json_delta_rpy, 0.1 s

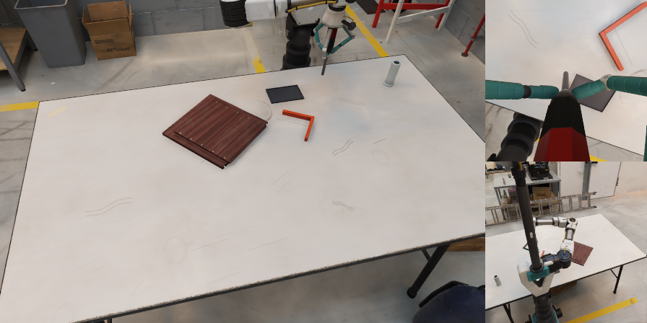R 385 -60 975, 0 0 -100, -15 -99 0, 18, tips 0 -16 167, 12 7 166, -14 7 167. Base. Camera 1486 -702 1783, -63 18 -76, 26 96 1

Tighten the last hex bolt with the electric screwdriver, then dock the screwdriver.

{"arm": {"position": {"x": -2.0, "y": 19.5, "z": 0.1}, "rotation": {"roll": -0.2, "pitch": 0.1, "yaw": 3.9}, "grip": 0.02}}
